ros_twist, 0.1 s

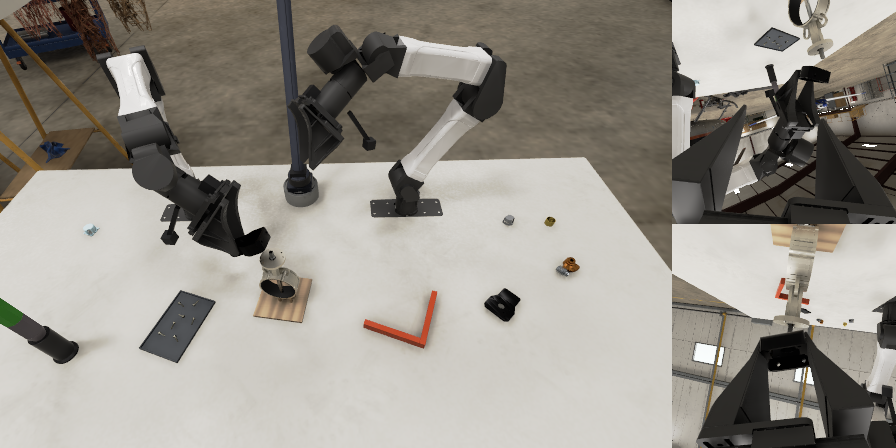R 336 -84 191, 24 78 -58, -95 5 -31, 41. L 181 57 271, 53 -66 -53, 84 34 43, 74. Camera 752 130 717, -66 -3 -75, -1 100 -3

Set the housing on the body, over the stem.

right_twist: {linear: {x: -0.118, y: 0.088, z: 0.040}, angular: {x: 0.05, y: -0.18, z: 0.61}}
right_gripper: {position: 0.036}
left_twist: {linear: {x: 0.000, y: 0.000, z: 0.000}, angular: {x: 0.00, y: 0.00, z: 0.00}}
left_gripper: {position: 0.074}
